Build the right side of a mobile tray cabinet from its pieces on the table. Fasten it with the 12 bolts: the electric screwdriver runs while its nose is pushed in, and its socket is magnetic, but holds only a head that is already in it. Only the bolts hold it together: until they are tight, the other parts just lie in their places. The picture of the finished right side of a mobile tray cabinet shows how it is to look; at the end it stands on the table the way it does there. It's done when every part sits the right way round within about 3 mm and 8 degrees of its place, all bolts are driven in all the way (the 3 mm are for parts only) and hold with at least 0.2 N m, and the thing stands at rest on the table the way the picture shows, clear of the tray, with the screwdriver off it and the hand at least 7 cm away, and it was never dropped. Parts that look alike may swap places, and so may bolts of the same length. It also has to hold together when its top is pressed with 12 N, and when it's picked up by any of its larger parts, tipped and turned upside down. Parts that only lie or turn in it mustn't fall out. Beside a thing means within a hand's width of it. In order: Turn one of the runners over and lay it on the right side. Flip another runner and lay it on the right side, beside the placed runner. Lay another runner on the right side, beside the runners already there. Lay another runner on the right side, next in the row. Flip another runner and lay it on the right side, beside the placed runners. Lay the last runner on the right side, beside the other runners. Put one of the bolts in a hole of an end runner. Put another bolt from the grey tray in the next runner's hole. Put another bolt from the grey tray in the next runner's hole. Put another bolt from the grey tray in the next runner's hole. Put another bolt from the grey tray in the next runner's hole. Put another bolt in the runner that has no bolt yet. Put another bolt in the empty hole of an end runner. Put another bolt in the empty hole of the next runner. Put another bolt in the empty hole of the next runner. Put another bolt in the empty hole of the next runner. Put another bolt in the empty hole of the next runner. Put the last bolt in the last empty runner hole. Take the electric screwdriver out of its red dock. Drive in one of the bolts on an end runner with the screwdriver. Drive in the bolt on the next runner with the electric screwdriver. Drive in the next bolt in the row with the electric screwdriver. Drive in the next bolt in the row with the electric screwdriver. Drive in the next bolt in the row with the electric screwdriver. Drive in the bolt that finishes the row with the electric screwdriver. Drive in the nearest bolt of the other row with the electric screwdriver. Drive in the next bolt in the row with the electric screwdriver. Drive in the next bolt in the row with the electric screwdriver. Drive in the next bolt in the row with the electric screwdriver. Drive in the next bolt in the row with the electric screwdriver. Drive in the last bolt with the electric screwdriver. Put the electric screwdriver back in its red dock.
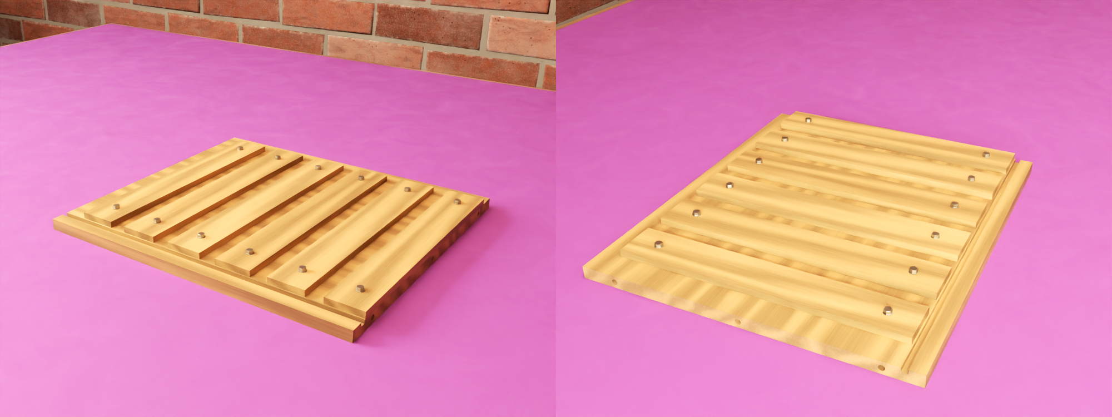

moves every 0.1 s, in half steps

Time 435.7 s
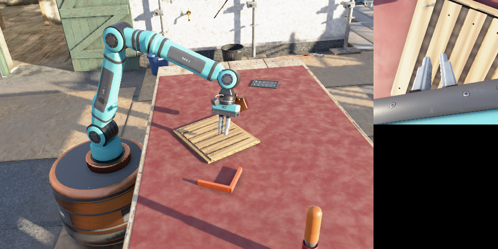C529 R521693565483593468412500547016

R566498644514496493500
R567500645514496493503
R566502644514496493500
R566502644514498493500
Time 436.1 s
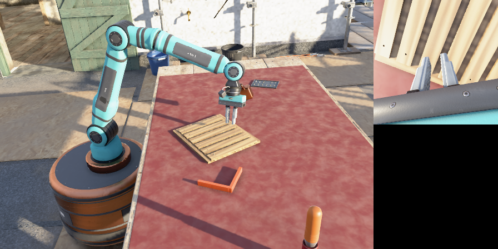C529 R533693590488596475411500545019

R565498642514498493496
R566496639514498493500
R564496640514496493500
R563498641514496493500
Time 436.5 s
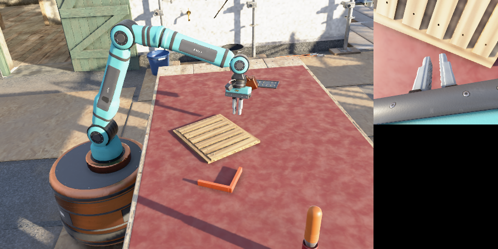C529 R543693611491598482410500544015

R564498638513496491500
R564498635513496491500
R563498636514496493500
R563498636514496493500
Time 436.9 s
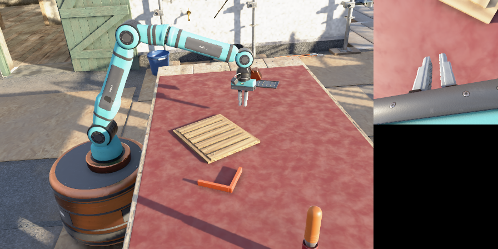C529 R553693632495599488409501542015

R564496638514496493500
R563496636514498493500
R562498635514496493500
R561502637514496493500
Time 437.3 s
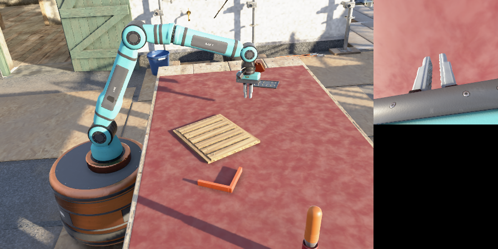C529 R562693653499600495409501541015

R565502642514496493500
R569500644514496493500
R572498647514496493500
R572498647515496495500
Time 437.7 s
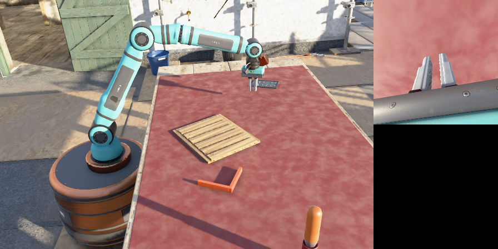C529 R573694675502600503408501539015

R569498644517496494500
R564500640517498494500
R561504637514498493500
R560508631514498493500
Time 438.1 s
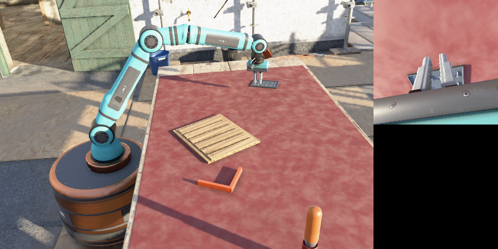C529 R583694697505599511407500537015

R558514623513496494500
R552518606513496494500
R538518577
R523514551
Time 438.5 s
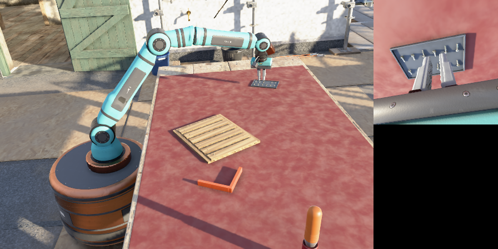C529 R591697714507598516407501536015

R512508525504500498500
R505504511
hold
hold
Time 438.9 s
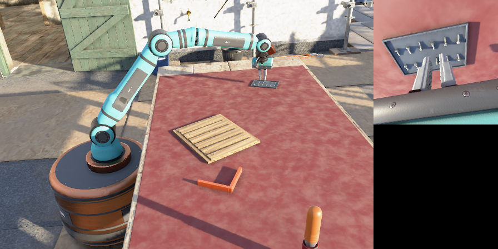C529 R593699719508598518407501536015

hold
hold
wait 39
R497498499502500499503
R498498496507500496500
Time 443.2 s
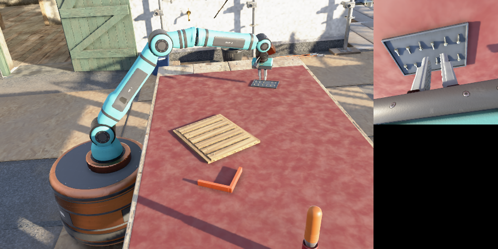C529 R593699719508598518407501536018

R497500495515500495495
R497500490526500489500
R496500488535502485500
R496502488543502483500
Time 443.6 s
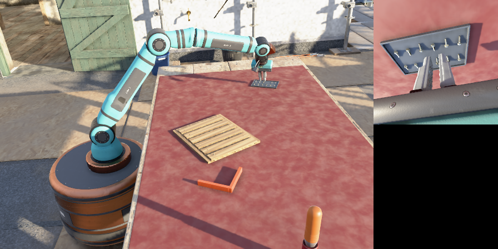C529 R593699718513594531407501536013

R495502489547502481500
R496504493547500481500
R497504495548500481503
R498504496548500479500
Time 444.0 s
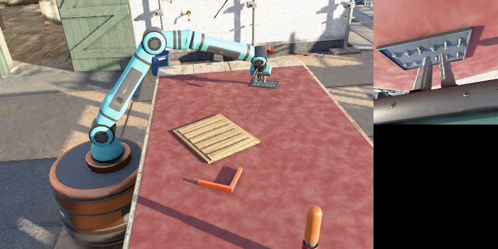C529 R592700717520584551407500536014

R498506496546502480500
R499508494542502481496
R499508494533502486500
R499510494524500490500
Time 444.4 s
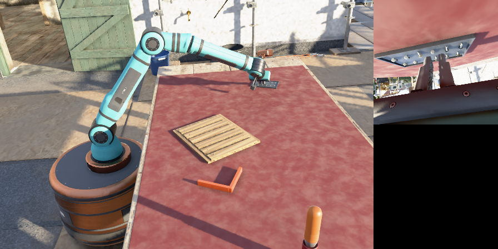C529 R592702716528566570407501537012

R498510496
R497508499
R498506501
R498504501
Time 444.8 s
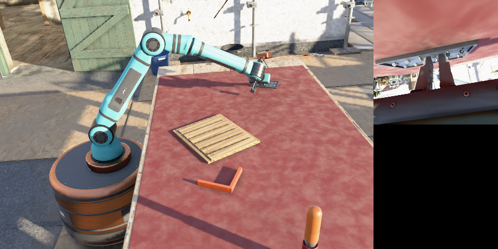C529 R592704716529563572407501537012

hold
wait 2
R497500499
R497500499500500500489
hold
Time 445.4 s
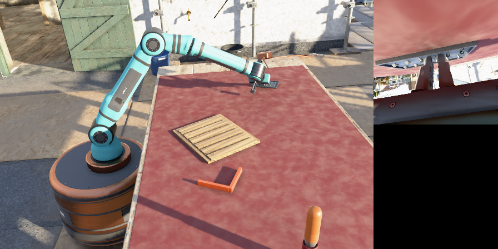C529 R592704716529563572407500536006

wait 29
R496494497
R493486490498500501500
R485472474496500502500
R472458452493500504500
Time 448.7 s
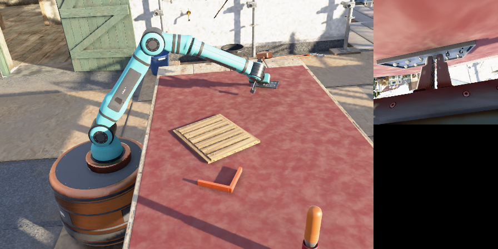C529 R592703715528563572407500537006

R457454426488498504500
R444460405487498504500
R436468389483498506500
R430472381483498506500
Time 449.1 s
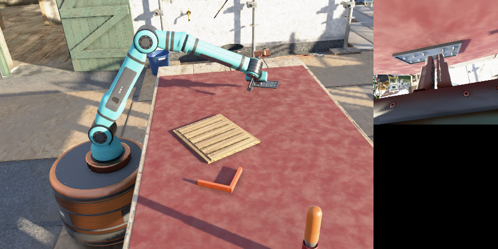C529 R584697702527568568407501536006

R427476373479496508500
R426480372479496508500
R424484368480496510500
R422490364480498510500
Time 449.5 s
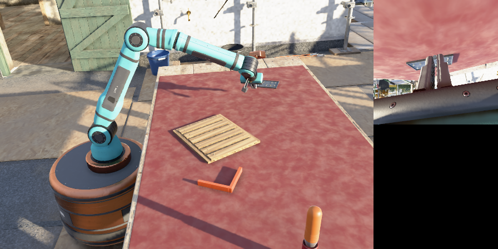C529 R573694682523576561406501534006

R419492364479498508500
R419494366479496508500
R421494367479496508500
R426492372479496508500
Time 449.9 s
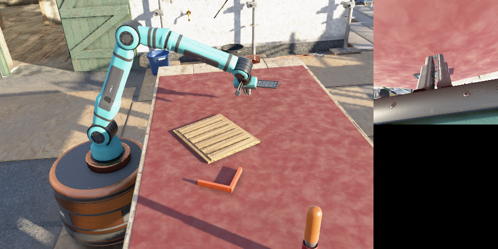C529 R562693661519582554405501533006

R428494373479498508500
R428494373479498508500
R427496371479498508500
R424500373479496508500
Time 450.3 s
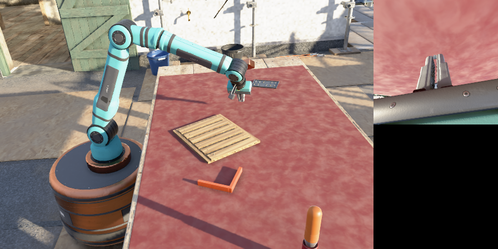C529 R552693644516587546405500532006

R423502371479496508500
R427502369478496506500
R430500367478498506500
R429500365479498508500
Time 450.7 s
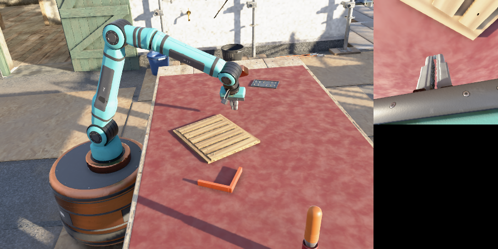C529 R540693621512593536405500530006

R427498365479498508500
R422498364479498508500
R421498363478496506500
R425500361478496506500
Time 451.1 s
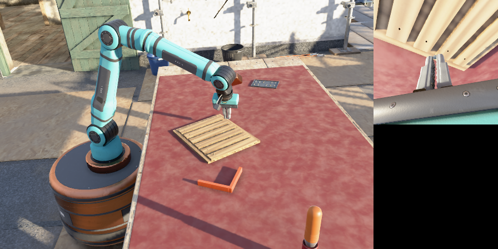C529 R528693599508596527404500529006

R426502358478496506500
R424506359478498506500
R424508364478498506500
R423508371478498506500
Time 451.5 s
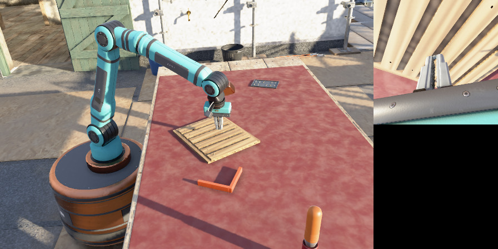C529 R517694578505599516404500527006

R428512382480498505500
R433516395483498506500
R446518417485498505500
R463518443
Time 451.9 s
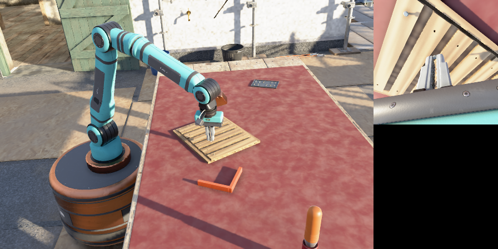C529 R507697560502600507403500526006

R479514466
R489508483
hold
hold
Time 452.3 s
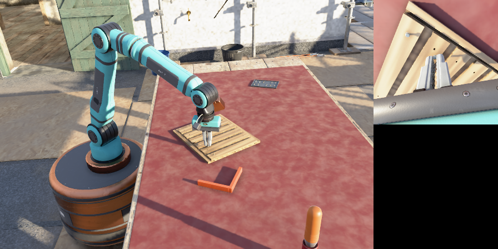C529 R504699556501600505403499525006

hold
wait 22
R496498497
R496500491
R494502487
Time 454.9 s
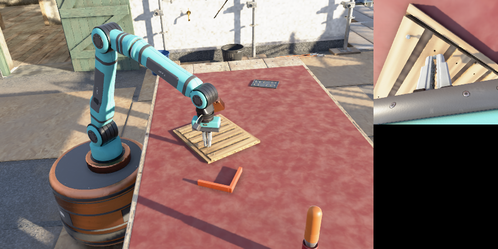C529 R504699555501600505403499525006

R495504489
R496506493
R498506496
R496504497
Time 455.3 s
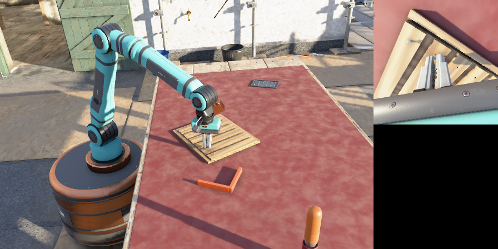C529 R504700553501600505403499525006

R497502499
R496502500494500501500
R498502501486500503500
R498502501477500507500
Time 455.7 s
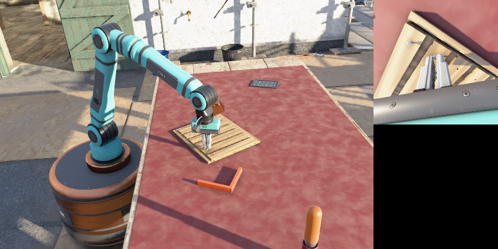C529 R503700553500600502403500525006

R499502503465500511500
R500502504459500511500
R499500507453500512500
R499500507453498512500
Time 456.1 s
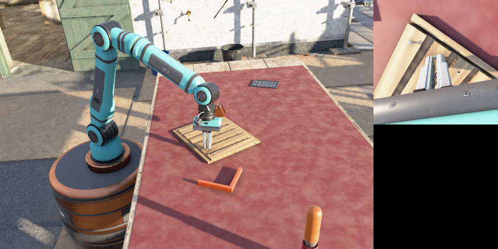C529 R504701554494598479403499526006

R502500508454498511500
R502500508461498510500
R501500506474500506500
R500500504486500503500
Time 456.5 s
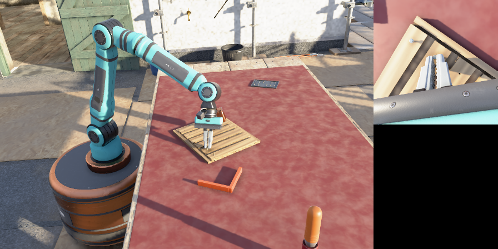C529 R504702554489592461403499525006

hold
hold
hold
hold
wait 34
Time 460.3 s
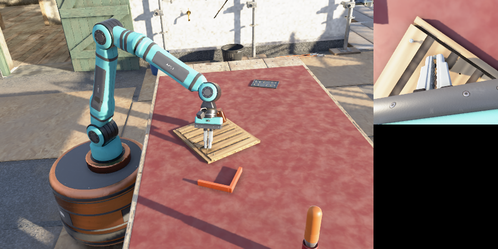C529 R504702554489590459403500525006

R499496503500500500515
R499496503500500500504
R499496503500500500503
hold
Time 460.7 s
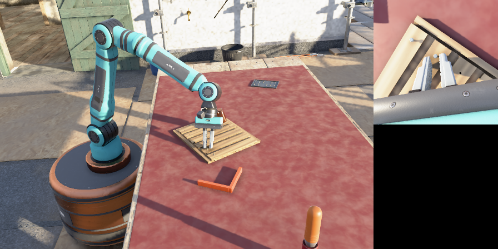C529 R504702554489590459403499525015

hold
hold
R499490503
R498476505
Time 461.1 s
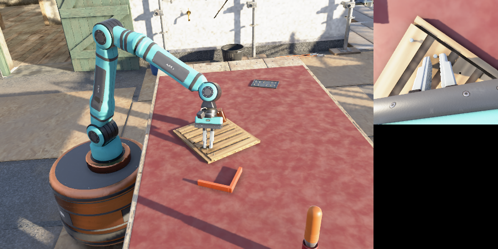C529 R504702554489590459403499525015

R500464509
R499456512
R501460511
R500470509
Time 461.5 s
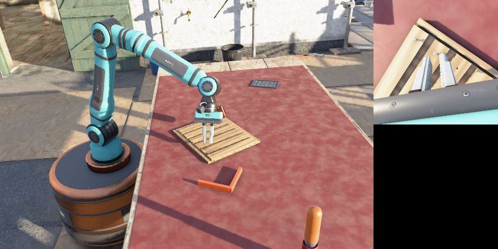C529 R504696556489590459403500525015

hold
R499490503
hold
hold
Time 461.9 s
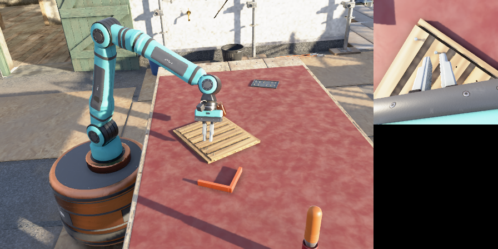C529 R504694556489590459403499525015

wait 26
R502496508502500499500
R511496522
R525496546505500497500
R545496578507502496500
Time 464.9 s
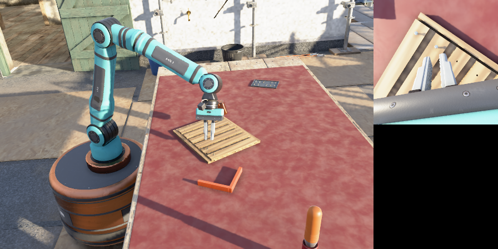C529 R506694560489591460403500525015

R563494605510502497500
R574494622512502496500
R580494630513502496500
R580496635515502495500
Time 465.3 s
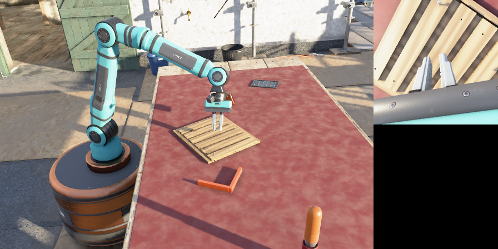C529 R518694578491593466404500526015

R582498640515502495500
R587500640515502495500
R590498638515502495500
R590494636515504495500
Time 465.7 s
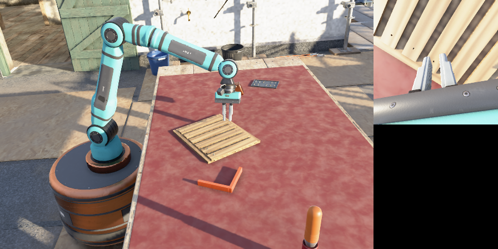C529 R531694599492596473404500528015

R584490635515504495500
R579490633515502495500
R575492630515502495500
R579498628515502495500
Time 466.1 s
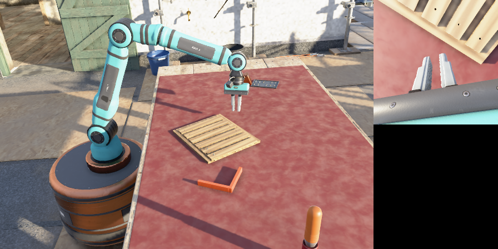C529 R543693619494598481404500529015

R582502631515502495500
R584500630515502495500
R582502631513502496500
R582500631513504496500
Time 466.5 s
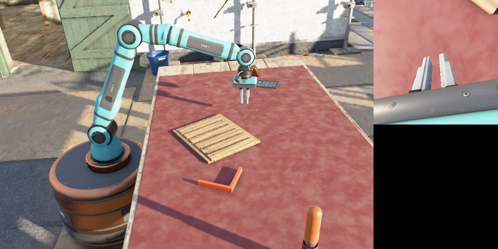C529 R555694637496599487405500530015

R583500633515502495500
R583498633515502495500
R583498633515502495500
R580496635514502493500
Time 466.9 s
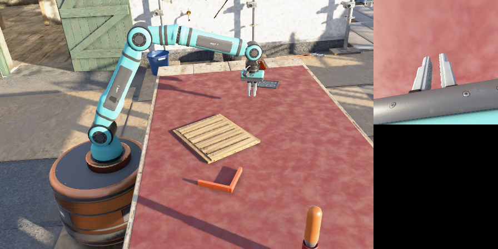C529 R569694660498600495405500532015

R578498636514504493500
R576500636514504493500
R581502636515504495500
R587504636515502495500
